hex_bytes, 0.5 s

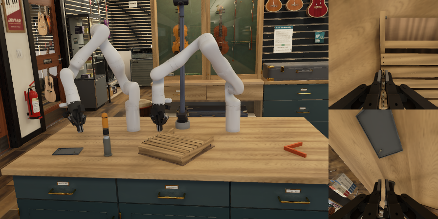R -488 493 1625, 23 91 -34, 46 21 86, 8. L -48 527 1695, 0 100 0, 79 0 -62, 6. Camera 633, -1 24 97, 100 4 0

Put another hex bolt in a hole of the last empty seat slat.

96C737A6B832818C88E4F800800800800800800F5E
